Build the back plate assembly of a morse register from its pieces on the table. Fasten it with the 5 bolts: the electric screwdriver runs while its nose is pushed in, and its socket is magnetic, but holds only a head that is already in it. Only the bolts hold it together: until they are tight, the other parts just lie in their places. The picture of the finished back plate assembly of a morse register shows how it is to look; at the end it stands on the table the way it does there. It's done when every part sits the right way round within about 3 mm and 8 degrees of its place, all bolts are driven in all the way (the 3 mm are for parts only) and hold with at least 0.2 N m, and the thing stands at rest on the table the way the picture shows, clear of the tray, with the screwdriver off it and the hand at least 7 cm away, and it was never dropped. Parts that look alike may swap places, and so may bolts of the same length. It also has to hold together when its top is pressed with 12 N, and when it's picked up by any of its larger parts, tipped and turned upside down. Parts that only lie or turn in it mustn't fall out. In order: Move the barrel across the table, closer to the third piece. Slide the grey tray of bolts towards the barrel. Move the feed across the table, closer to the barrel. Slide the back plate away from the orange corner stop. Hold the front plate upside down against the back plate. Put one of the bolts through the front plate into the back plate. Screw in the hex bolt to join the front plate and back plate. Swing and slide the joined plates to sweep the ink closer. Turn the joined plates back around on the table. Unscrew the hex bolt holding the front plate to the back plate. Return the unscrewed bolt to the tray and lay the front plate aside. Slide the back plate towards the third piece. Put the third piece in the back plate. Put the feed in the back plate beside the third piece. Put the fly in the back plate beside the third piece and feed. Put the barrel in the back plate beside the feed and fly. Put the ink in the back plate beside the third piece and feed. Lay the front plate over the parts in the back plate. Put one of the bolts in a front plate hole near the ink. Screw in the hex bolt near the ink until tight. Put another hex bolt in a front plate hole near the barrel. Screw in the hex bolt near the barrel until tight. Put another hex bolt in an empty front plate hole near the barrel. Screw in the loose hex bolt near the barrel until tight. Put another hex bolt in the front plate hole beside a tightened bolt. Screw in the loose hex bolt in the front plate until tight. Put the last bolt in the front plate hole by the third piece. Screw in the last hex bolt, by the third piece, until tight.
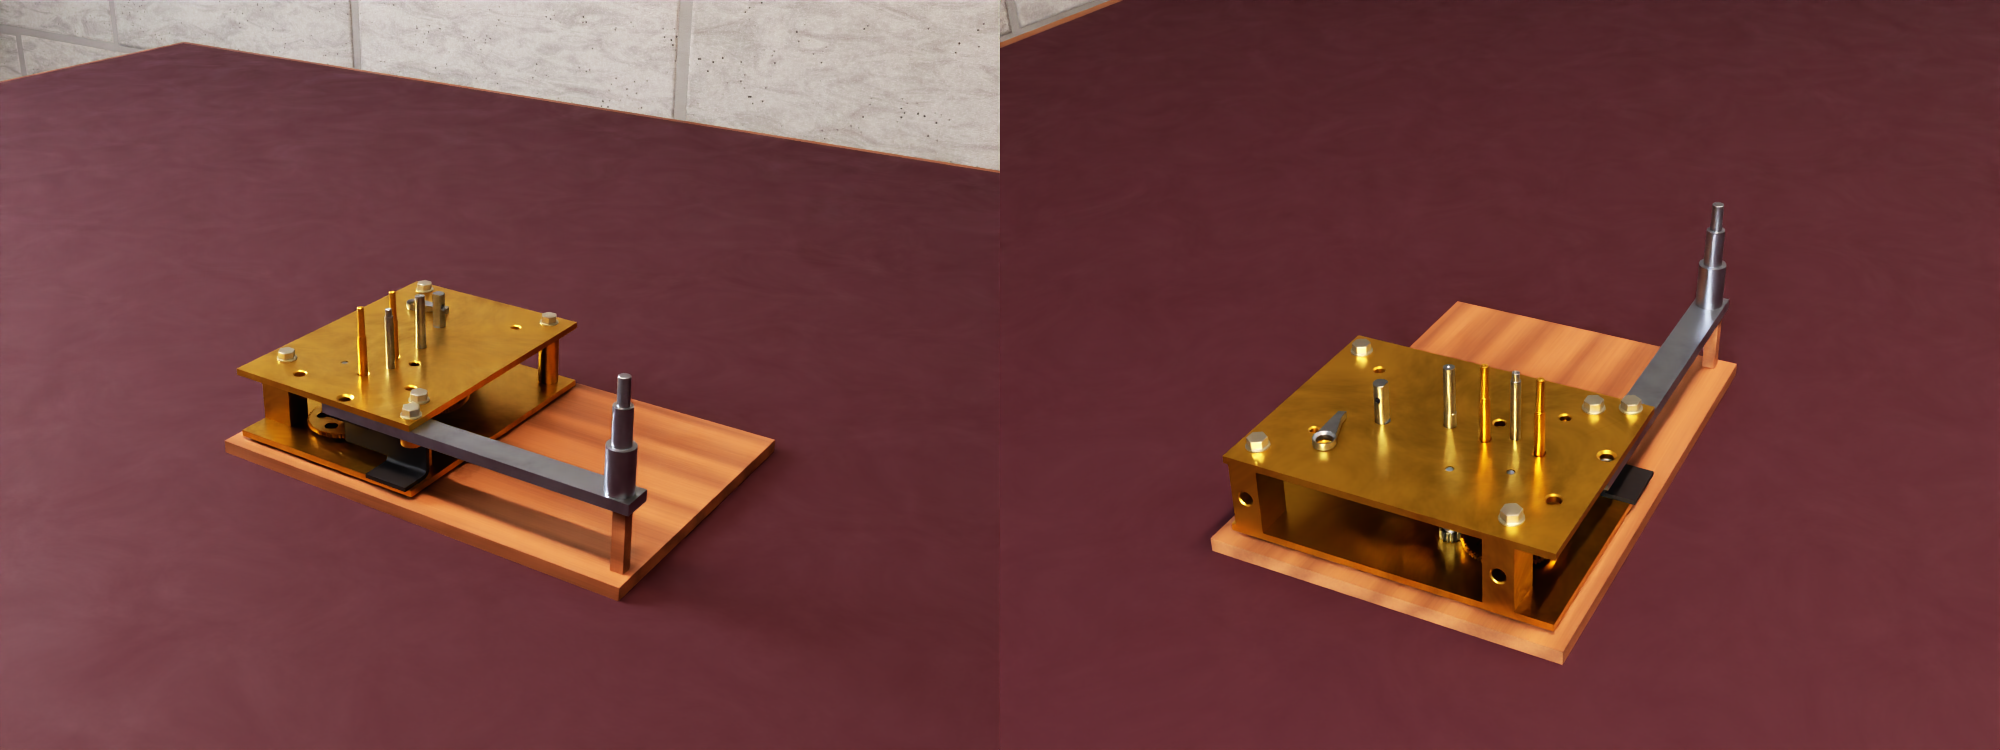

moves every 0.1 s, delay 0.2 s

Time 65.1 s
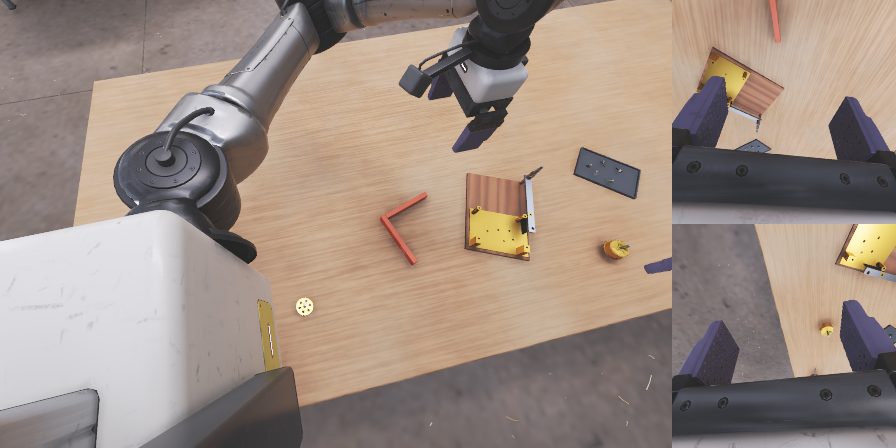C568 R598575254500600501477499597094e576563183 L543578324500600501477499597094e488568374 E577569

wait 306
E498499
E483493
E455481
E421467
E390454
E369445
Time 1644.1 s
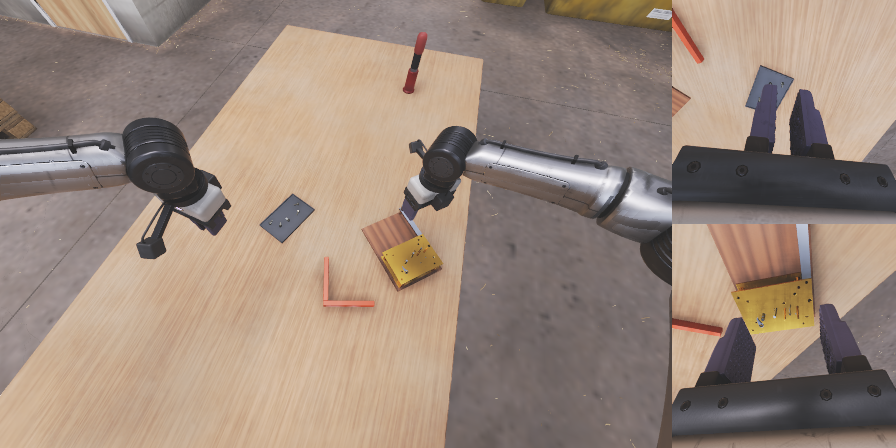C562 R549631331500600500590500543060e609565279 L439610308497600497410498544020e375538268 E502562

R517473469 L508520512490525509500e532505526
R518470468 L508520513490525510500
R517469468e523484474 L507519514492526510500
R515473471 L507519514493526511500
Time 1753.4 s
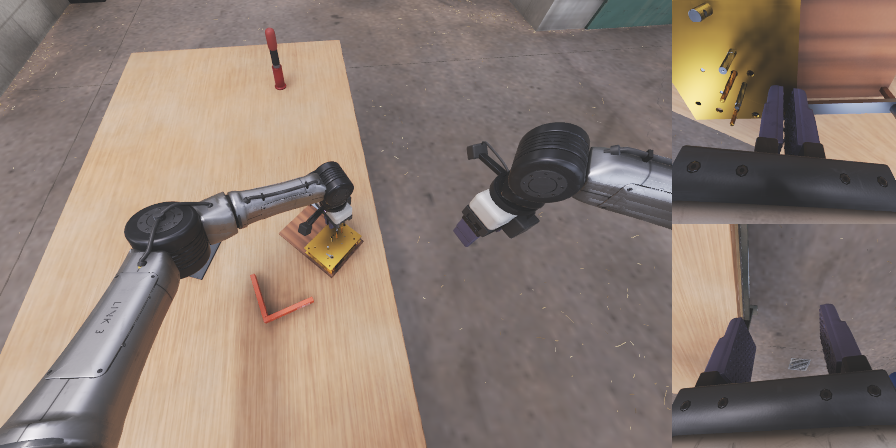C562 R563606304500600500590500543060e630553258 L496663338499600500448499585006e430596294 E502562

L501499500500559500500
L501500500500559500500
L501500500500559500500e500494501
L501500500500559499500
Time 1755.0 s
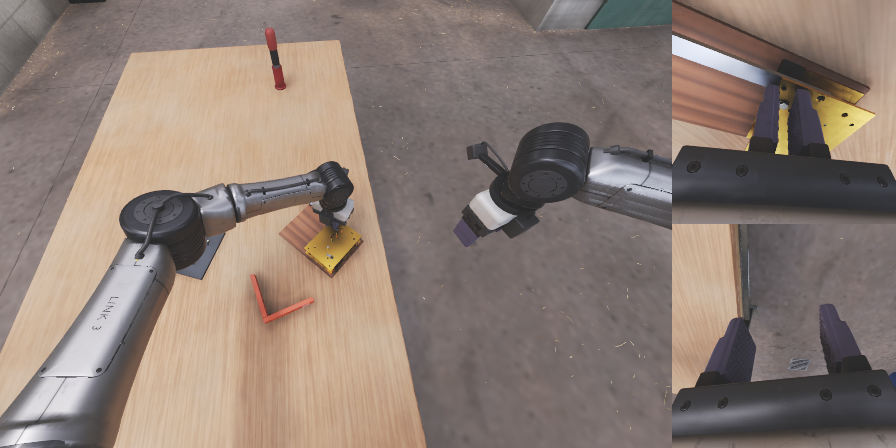C562 R563606304500600500590500543060e630553258 L495663338500600500589500455012e431590295 E502562

hold
L500500500500500500496
hold
L500500500500500500496
L500500500500500500505
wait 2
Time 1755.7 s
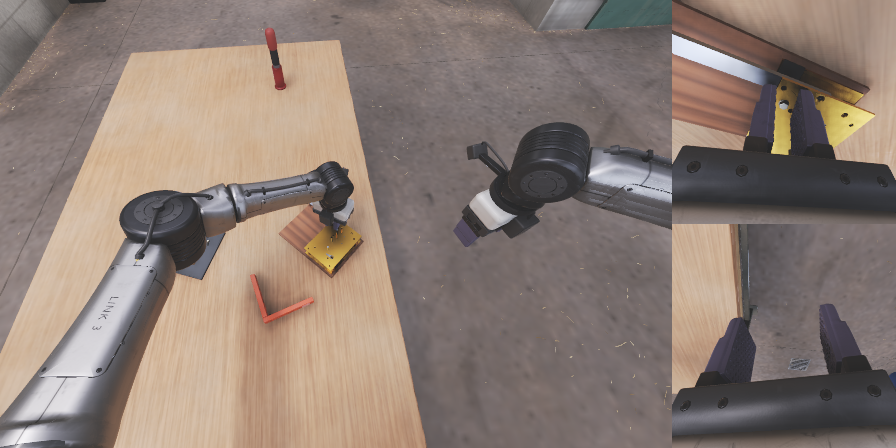C562 R563606304500600500590500543060e630553258 L495663338500600500590500456017e431590295 E502562

hold
hold
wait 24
L500500500500486500500e500497501
L500500500500464500500
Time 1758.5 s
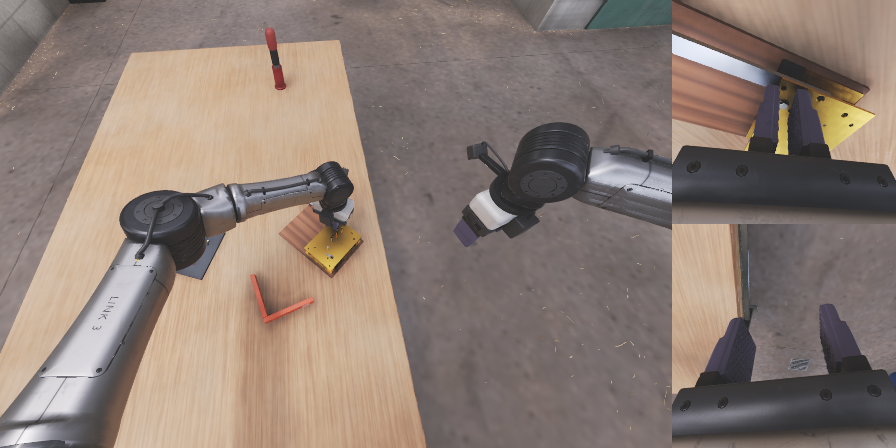C562 R563606304500600500590500543060e630553258 L495663338500600500590500456012e431590295 E502562

L500500501500450500500
L500500500500446500500
L500500500500446500500e500502499
L500500500500446500500
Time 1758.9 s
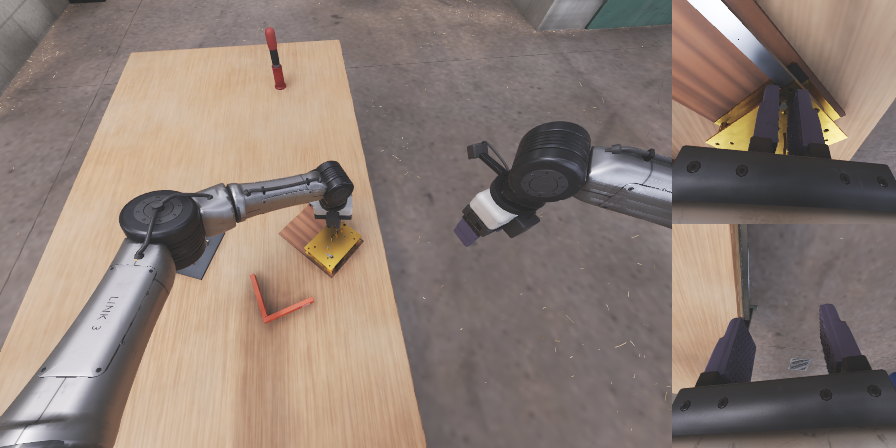C562 R563606304500600500590500543060e630553258 L495662338500600500600500508012e431590295 E502562

L500500500500446500500
L500501500500446500500
L500500500500446500500e500502499
L500500500500445500500
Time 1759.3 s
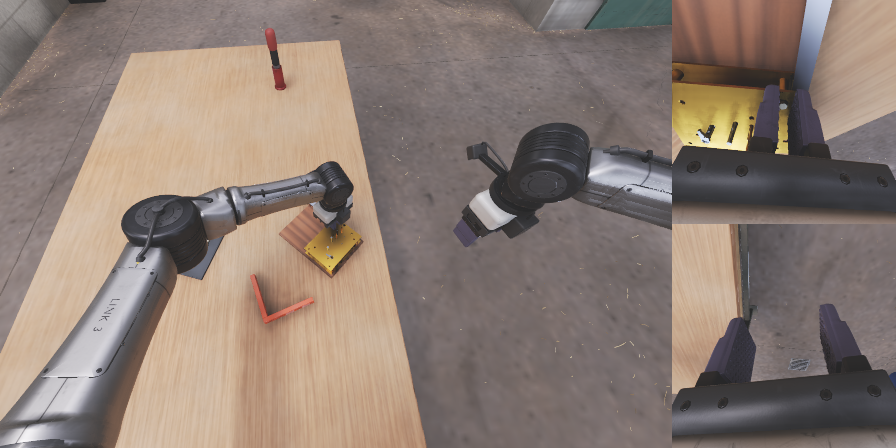C562 R563606304500600500590500543060e630553258 L495663338500600500563500577012e431592295 E502562

L500499500500445500500
L500501499500446500500
L500501500500446500500e500504499
L500500500500445500500
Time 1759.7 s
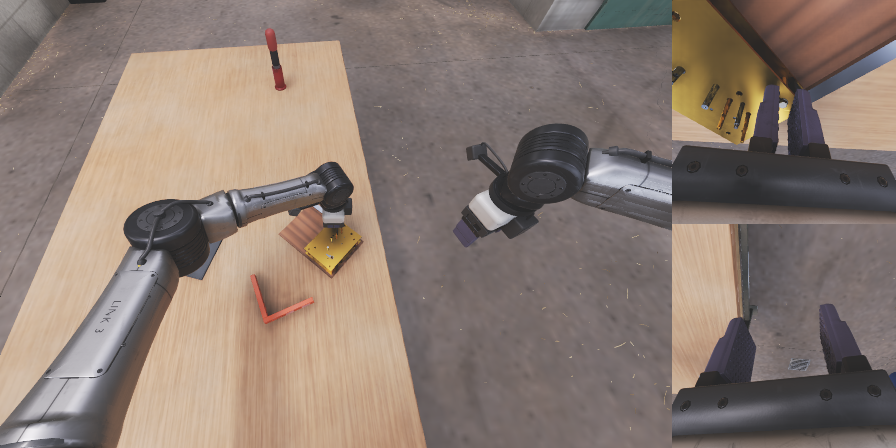C562 R563606304500600500590500543060e630553258 L496663338500600501488499599012e431595294 E502562

L500499500500446500500
L500500500500446500500e500505499
L501501499500446500500
L500500500500445500500
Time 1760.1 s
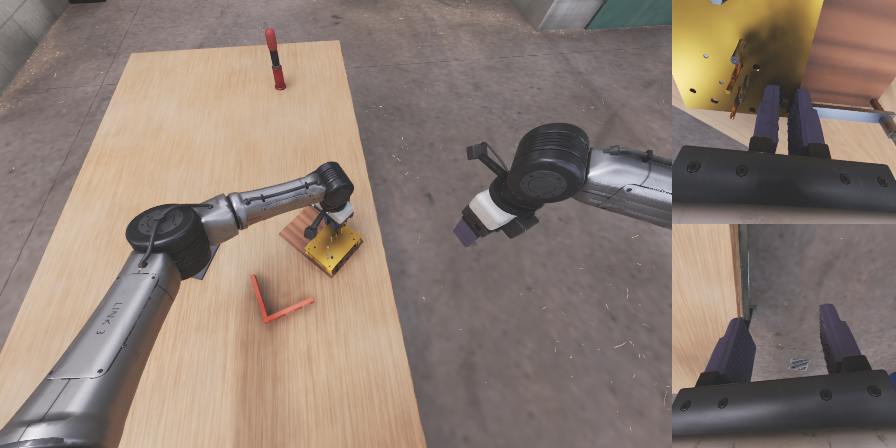C562 R563606304500600500590500543060e630553258 L496663338499600500420499560012e430597293 E502562

L500500500500445500500e500505498
L500500500500446500500
L500500500500446500500
L500500500500446500500
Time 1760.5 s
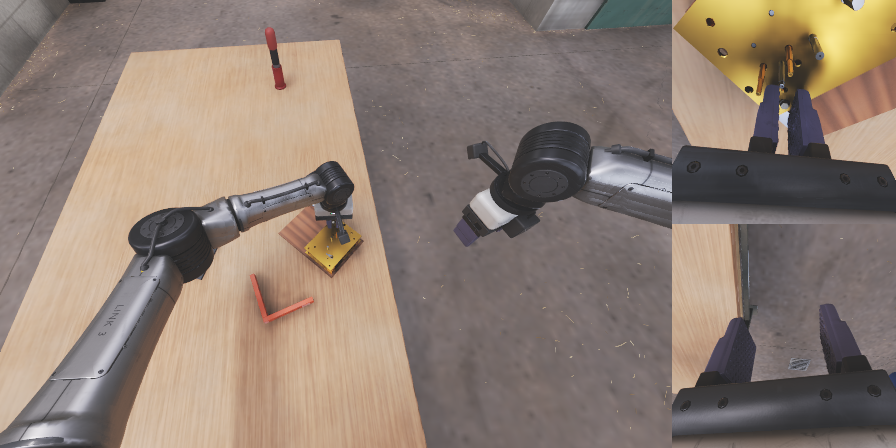C562 R563606304500600500590500543060e630553258 L497662338499600500401499484012e430599293 E502562

L500500500500446500500e500506497
L500500500500446500500
L500500500500445500500
L500500500500446500497e500507497
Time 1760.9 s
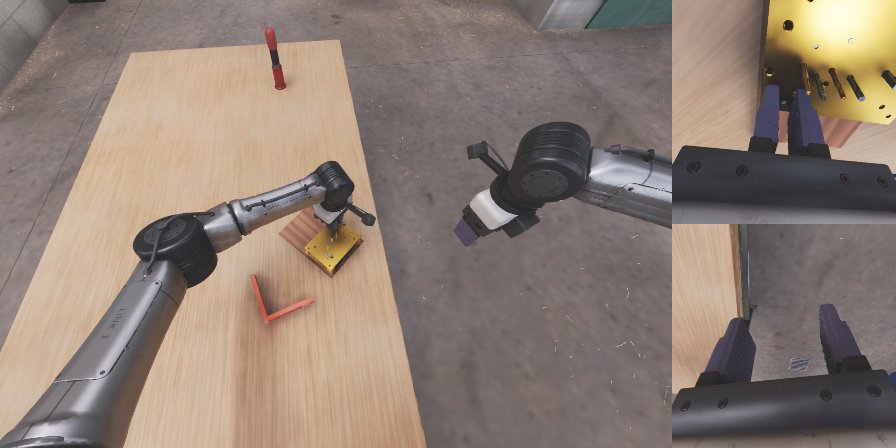C562 R563606304500600500590500543060e630553258 L496662338500600499443499418012e431602291 E502562

L500500500500460500505
L500499501501481500500
L500500500
L500500500500500500505
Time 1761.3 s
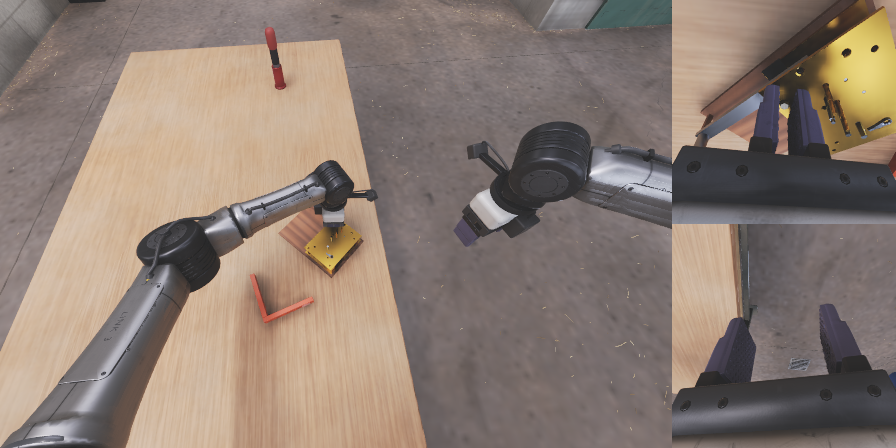C562 R563606304500600500590500543060e630553258 L496662339500600499505499400012e431604290 E502562

L500500500500500500505
hold
hold
hold
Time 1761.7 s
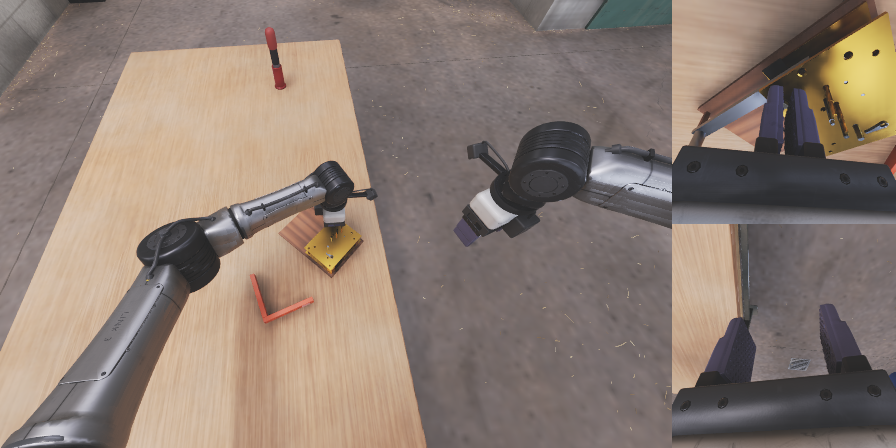C562 R563606304500600500590500543060e630553258 L496662339500600500507500400006e431605290 E502562

L500500500500515500500
L500500500500539500500
L500500500500554500500e500490504
L500500501500558500500
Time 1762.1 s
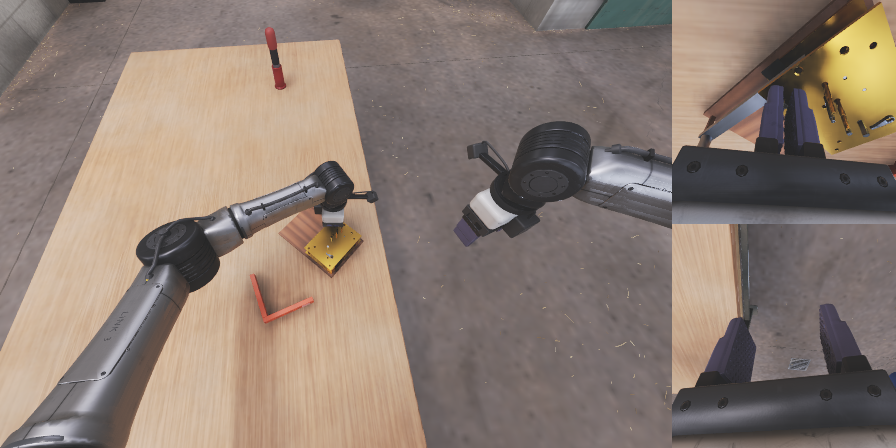C562 R563606304500600500590500543060e630553258 L496662339500600500491500400006e431605290 E502562

L500500501499559500500
L500500500500559500500
L500500500500559500500e499491504
L500500501500559500500
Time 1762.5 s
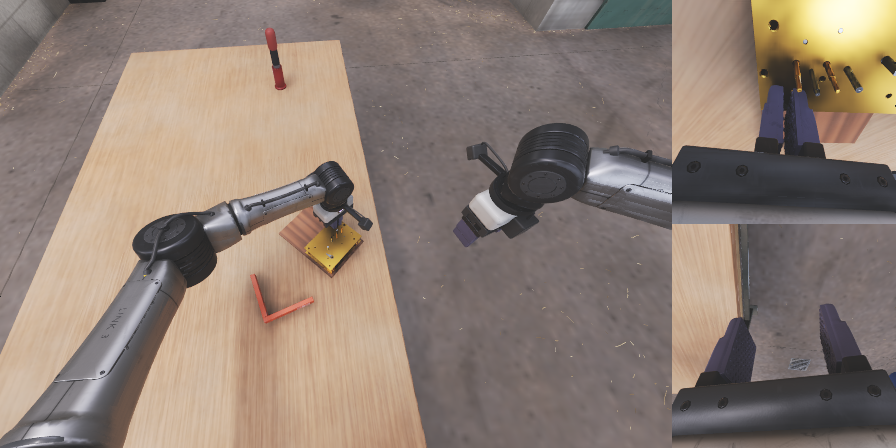C562 R563606304500600500590500543060e630553258 L496663338500600499418499442006e431602291 E502562

L500500501500559500500
L500500501500559500500e500492503
L500500501500558500500
L500500500500558500500
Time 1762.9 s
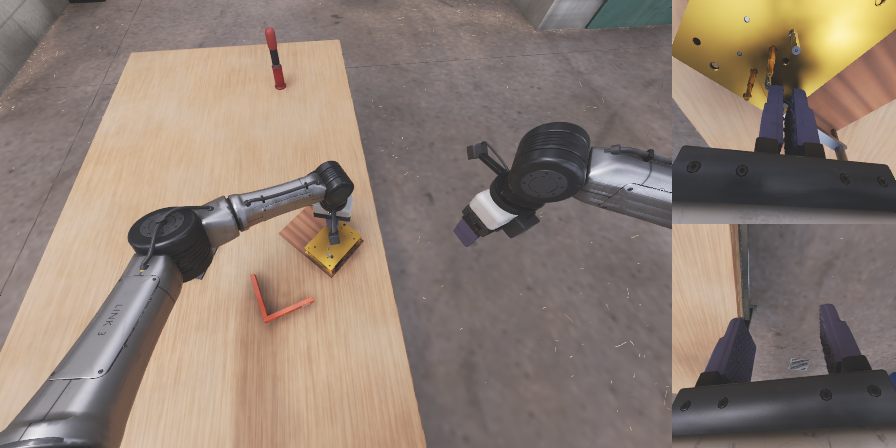C562 R563606304500600500590500543060e630553258 L496662338499600499403500526006e430598293 E502562

L500500500500559500500
L501499500500559500500e501492502
L500499500500559500500
L500500501500559500500
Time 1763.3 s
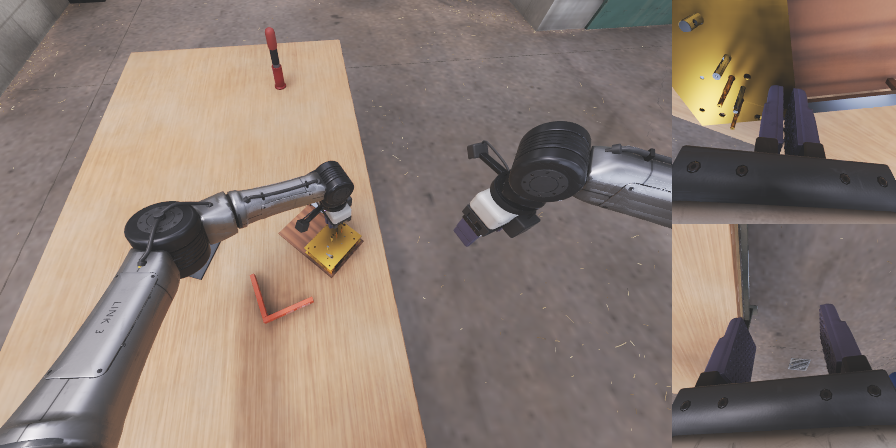C562 R563606304500600500590500543060e630553258 L496662338499600500457500590006e430596294 E502562

L500500501500559500500e500494502
L501499501500559500500
L501499501500559500500
L501499501501559499500e500494501
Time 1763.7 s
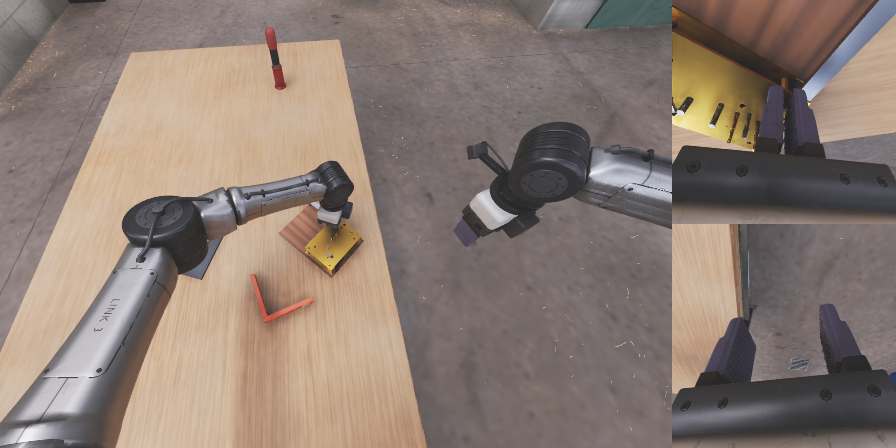C562 R563606304500600500590500543060e630553258 L495662338500600500542500591006e431593295 E502562

L501499501501559499500
L501499501500559500500
L501500501500559500500
L501500501500559500515e501495502
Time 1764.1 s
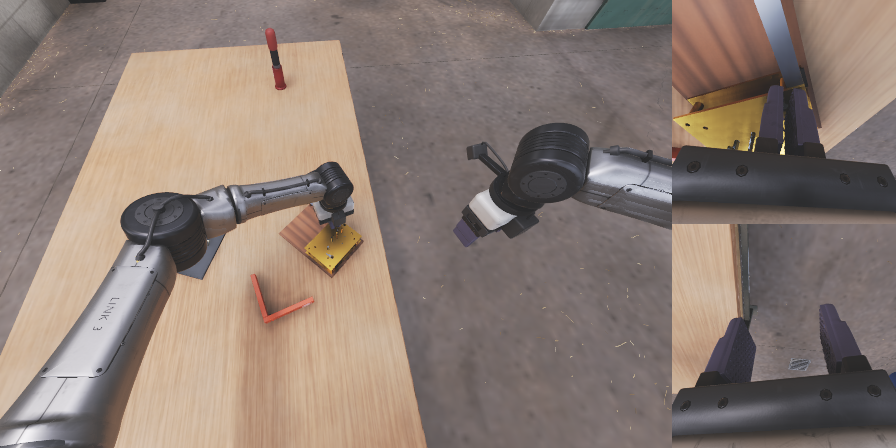C562 R563606304500600500590500543060e630553258 L495663338500600500596499526006e431591295 E502562

L501500501501544500506
L500499501501520500500
hold
L500500500
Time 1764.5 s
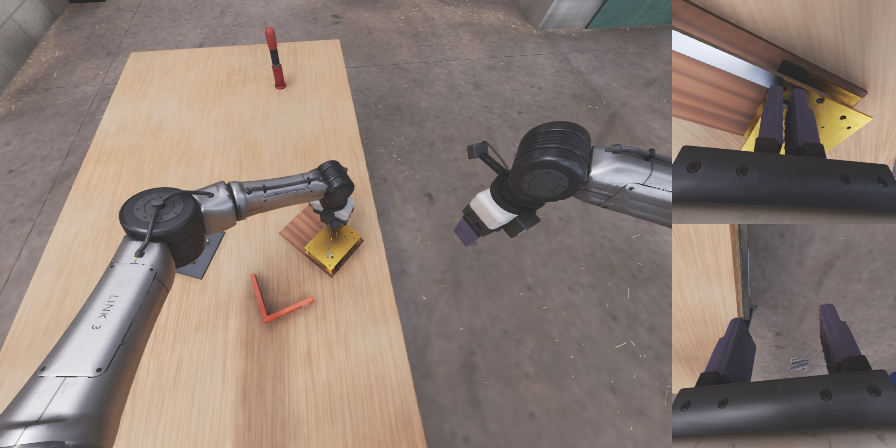C562 R563605304500600500590500543060e630553258 L496662339500600500590500457011e432589296 E502562

L500501499500500500496
hold
hold
hold
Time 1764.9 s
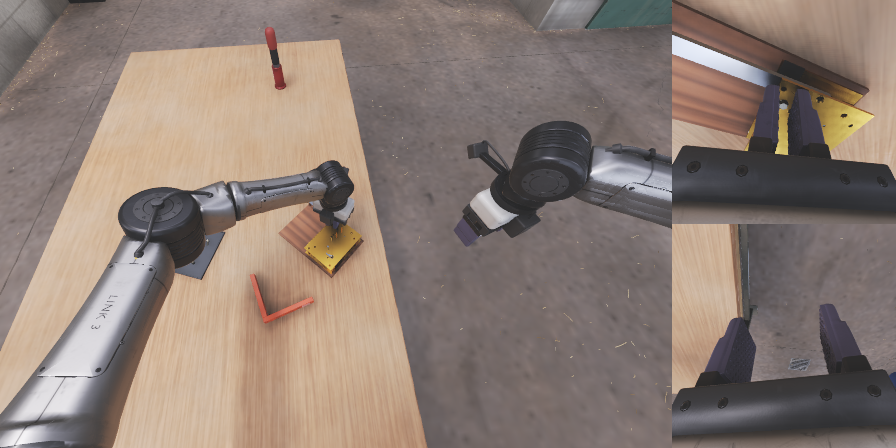C562 R563605304500600500590500543060e630553258 L496662339500600500590500456012e431589296 E502562

L500500500500500500496
hold
hold
L500500500500500500506
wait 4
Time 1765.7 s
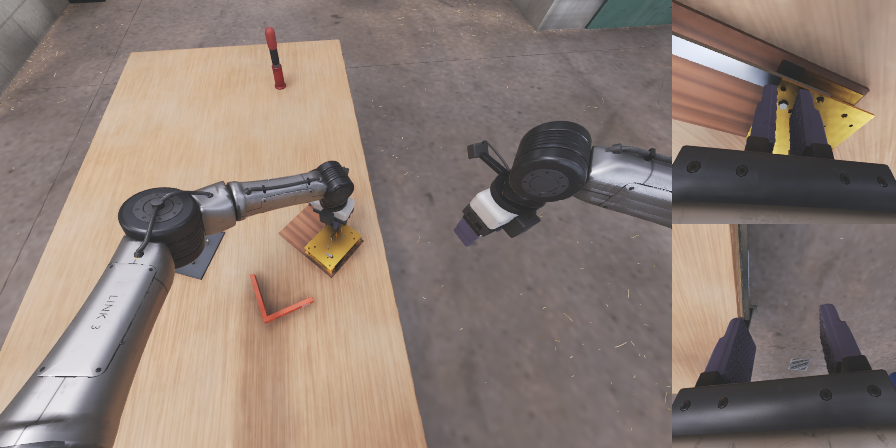C562 R563605304500600500590500543060e630553258 L496662339500600500590500456012e431589296 E502562

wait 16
L500500500500499500500
L500500500500483500500
L500500500500459499500
L500500500500445499500e500502499
L500501500500442500500
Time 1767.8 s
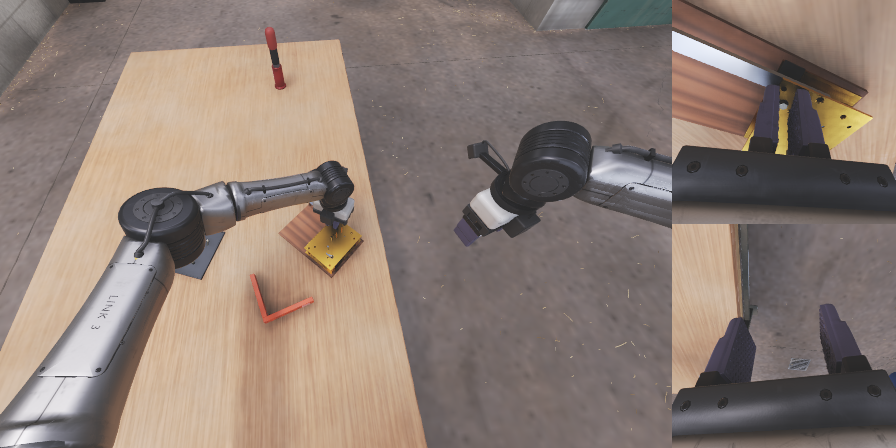C562 R563605304500600500590500543060e630553258 L496662339500600500593500464012e431589296 E502562

L500500500500441500500
L500500500500441500500e499504499
L499500500499441500500
L500500500500441500500
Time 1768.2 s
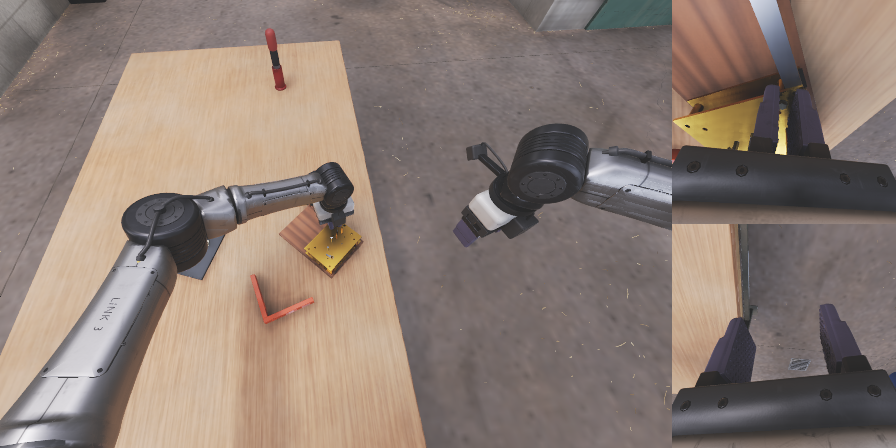C562 R563606304500600500590500543060e630553258 L496663338500600501589499546012e431592295 E502562

L500500500500441500500e499504499
L500500500500441500500
L500499500500441500500
L500500500500441500500e500504499
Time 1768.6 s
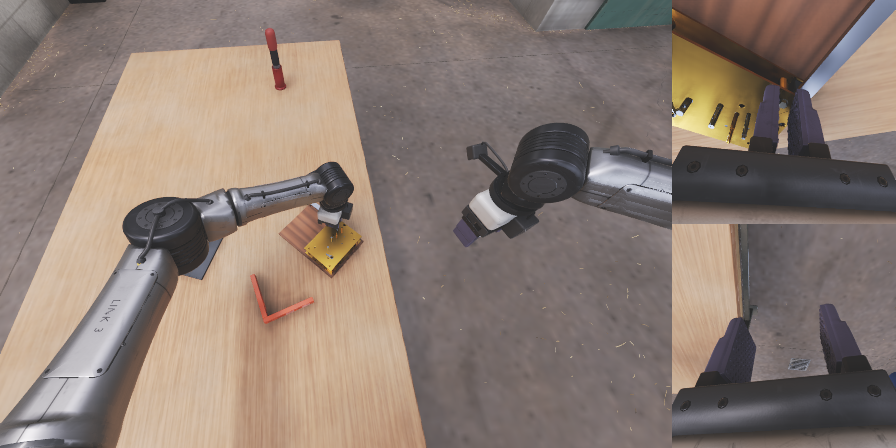C562 R563606304500600500590500543060e630553258 L496663338500600501522499598012e431593294 E502562

L500500499500442500500
L500500500500442500500
L500500500500441500500
L500501500500441500500e500505498
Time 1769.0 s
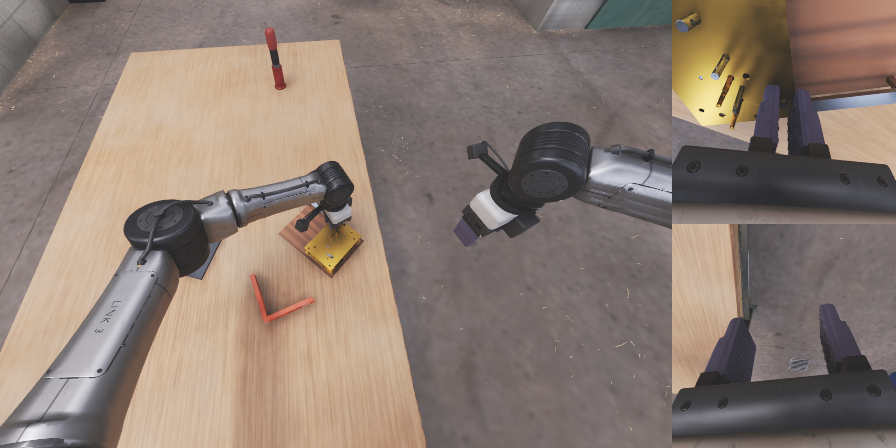C562 R563606304500600500590500543060e630553258 L496662338499600500440499580012e430595294 E502562

L500500500500441500500
L500499500500441500500
L500500500500441500500e500507497
L500501499500441500500
